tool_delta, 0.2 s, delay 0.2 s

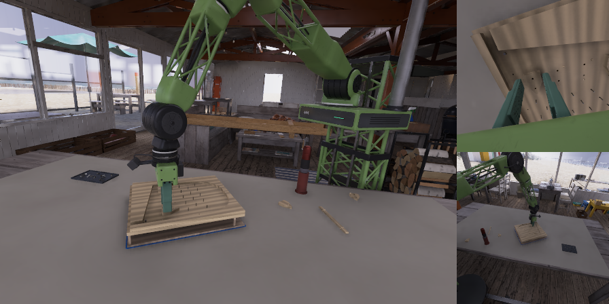R -156 323 564, 0 100 0, -36 0 93, 36. Base. Camera 379, 1 26 96, 100 -5 0

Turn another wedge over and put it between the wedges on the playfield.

R501500468500500500500 B500500500
